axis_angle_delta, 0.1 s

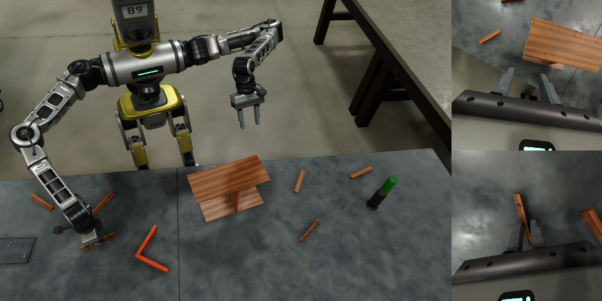R 506 -347 785, -1 0 -100, -100 -10 1, 16. L 406 291 1064, 42 0 -91, 0 -100 0, 50. Base. Camera 1083 -109 1880, -57 26 -78, 38 92 3

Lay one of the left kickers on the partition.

right position: 0.0 0.0 -0.3; rotation: 0.45 -0.88 -0.13 0.1
left position: 0.0 0.0 0.0
base: 0.0 0.0 0.0
